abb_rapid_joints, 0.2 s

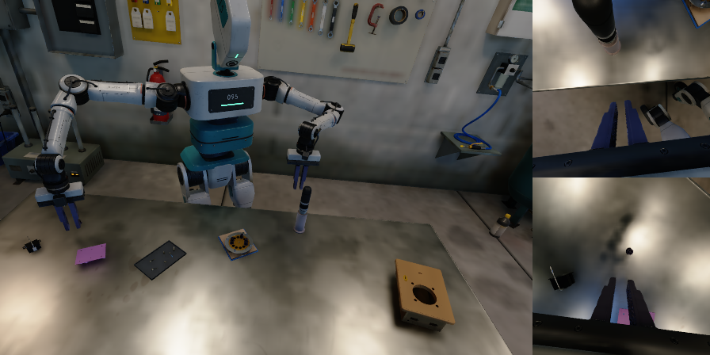R joints 54 105 -86 88 102 -60 -16, 237 -655 52, 0 0 -100, 8 100 0, 22. L joints 74 45 -77 110 80 -95 36, 431 189 127, 1 0 -100, -46 -89 0, 15. Torso joints 358. Base. Camera 1235 -499 855, -70 45 -56, 49 87 9
T_ROB_R: MoveAbsJ [53.9,105.3,-86.2,87.5,101.9,-59.7,-16.0], vmax, fine, tool0;
T_ROB_R: g_MoveTo 21.9;
T_ROB_L: MoveAbsJ [74.2,45.1,-77.3,109.5,79.7,-94.6,35.7], vmax, fine, tool0;
T_ROB_L: g_MoveTo 15.0;
Set_torso [357.7];
Set_base [0.0,0.0,0.0];

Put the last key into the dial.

T_ROB_R: MoveAbsJ [57.9,107.1,-91.6,89.5,100.9,-58.1,-30.1], vmax, fine, tool0;
T_ROB_L: MoveAbsJ [73.8,45.1,-77.6,109.5,79.2,-94.1,35.6], vmax, fine, tool0;
Set_torso [362.0];
